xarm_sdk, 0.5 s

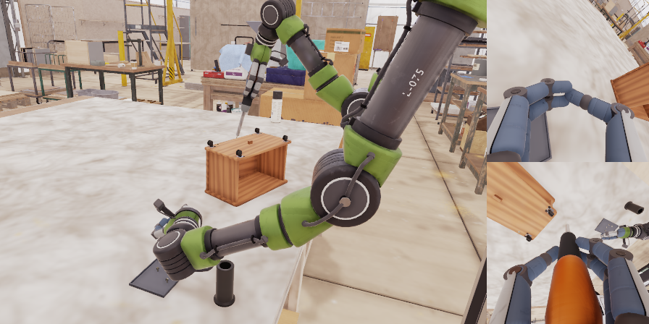R 607 -131 392, 13 27 -95, -65 75 13, 18, tips 0 -18 144, 12 19 146, -12 16 146. L 637 201 91, 82 -39 -43, -16 -86 49, 0, tips 0 5 129, 12 -3 130, -12 -4 131. Base. Camera 69 776 565, 48 -80 -35, -85 -53 4
right.set_servo_cartesian([606.8, -130.6, 391.9, 172.5, 15.9, -141.1])
right.set_gripper_position(123)
right.move_thumb(0.0, -17.6, 144.2)
right.move_index(11.5, 19.2, 146.0)
right.move_middle(-11.5, 16.2, 146.2)
left.set_servo_cartesian([637.5, 201.3, 90.7, 130.9, -49.5, 30.8])
left.set_gripper_position(0)
left.move_thumb(0.0, 4.6, 129.5)
left.move_index(11.5, -3.3, 130.4)
left.move_middle(-11.5, -4.3, 131.2)
base.move(0.0, 0.0, 0.0)

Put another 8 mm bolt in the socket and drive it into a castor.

right.set_servo_cartesian([593.5, -264.8, 407.2, 177.2, 8.5, -139.0])
right.set_gripper_position(23)
right.move_thumb(0.0, 2.3, 135.4)
right.move_index(11.5, 0.5, 138.2)
right.move_middle(-11.5, 0.5, 139.6)
left.set_servo_cartesian([637.5, 201.1, 90.8, 130.9, -49.5, 30.8])
left.move_thumb(0.0, 4.0, 129.0)
left.move_index(11.5, -3.5, 130.3)
left.move_middle(-11.5, -3.3, 130.6)
base.move(-0.1, 0.2, 0.0)
